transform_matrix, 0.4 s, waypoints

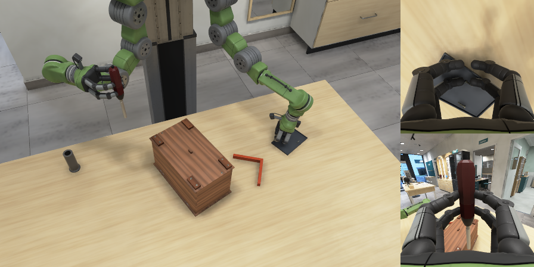R 477 -328 1256, 71 70 8, 71 -71 -2, 20, tips 19 -18 145, 18 17 145, -18 18 146, -18 -18 145. L 513 340 764, -10 -15 -98, -84 55 0, 10, tips 18 13 131, 18 -13 130, -18 -13 130, -18 13 130. Base. Camera 1341 -361 1988, -61 23 -76, 34 94 0
right matrix: -0.045 0.707 0.706 0.477 -0.069 -0.707 0.704 -0.328 0.997 -0.017 0.080 1.256; gripper: 0.020; thumb: 0.019 -0.018 0.145; index: 0.018 0.017 0.145; middle: -0.018 0.018 0.146; ring: -0.018 -0.018 0.145
left matrix: -0.540 -0.836 -0.100 0.513 -0.823 0.549 -0.146 0.340 0.177 0.004 -0.984 0.764; gripper: 0.010; thumb: 0.018 0.013 0.131; index: 0.018 -0.013 0.130; middle: -0.018 -0.013 0.130; ring: -0.018 0.013 0.130
base: 0.000 0.000 0.000

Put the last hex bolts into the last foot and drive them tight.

right matrix: -0.047 0.707 0.705 0.477 -0.068 -0.707 0.704 -0.327 0.997 -0.015 0.081 1.258; gripper: 0.004; thumb: 0.018 0.004 0.135; index: 0.019 -0.017 0.126; middle: -0.018 -0.016 0.127; ring: -0.017 0.016 0.127
left matrix: -0.540 -0.836 -0.097 0.514 -0.824 0.549 -0.143 0.340 0.173 0.002 -0.985 0.766; middle: -0.018 -0.013 0.131; ring: -0.018 0.013 0.131
